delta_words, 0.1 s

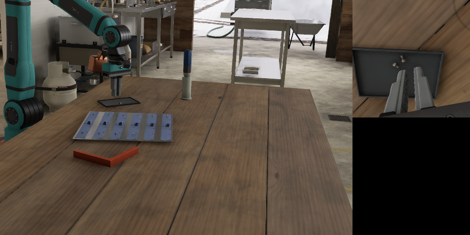R -223 454 1833, -2 100 1, -69 -1 -73, 10. Base. Camera 502, 1 29 96, 100 -3 0

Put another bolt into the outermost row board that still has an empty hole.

R left 1 down 14 away 10 ccw 3 tipright 1 B500500500
